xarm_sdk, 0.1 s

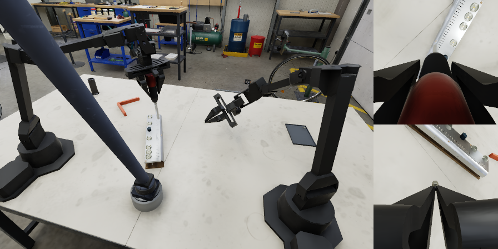R 341 -130 97, -25 76 -60, 59 61 53, 2. L 260 64 247, 3 -8 -100, -72 69 -8, 35. Camera -310 -211 571, 77 20 -60, 26 -97 1
right.set_servo_cartesian([340.6, -130.4, 96.7, 138.5, -37.1, 163.9])
right.set_gripper_position(22)
left.set_servo_cartesian([260.2, 64.3, 247.4, -175.6, -2.0, -133.8])
left.set_gripper_position(446)

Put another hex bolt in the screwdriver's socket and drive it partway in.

right.set_servo_cartesian([325.0, -88.7, 103.2, 141.8, -47.4, 156.5])
right.set_gripper_position(0)
left.set_servo_cartesian([260.1, 64.5, 247.3, -175.7, -2.0, -133.9])
left.set_gripper_position(303)
